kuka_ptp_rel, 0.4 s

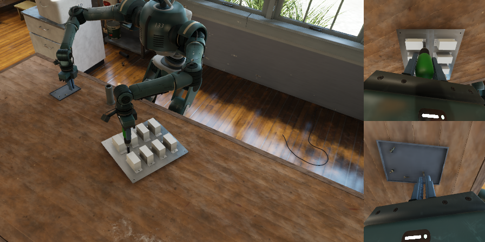R joints 77 57 -97 96 -99 73 109, 458 -307 30, 0 0 -100, -93 -36 0, 8. L joints 94 40 -95 63 -87 89 -1, 583 313 178, 0 1 -100, -42 -91 -1, 35. Torso joints 359. Base. Camera 1138 1023 1091, -58 -44 -68, -65 76 5

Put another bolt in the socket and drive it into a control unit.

R: GRIP(8.8)
L: PTP_REL {A1 -0.04, A2 -0.05, A3 -0.01, A4 -0.08, A5 -0.01, A6 -0.03, A7 -0.02}
L: GRIP(0.3)
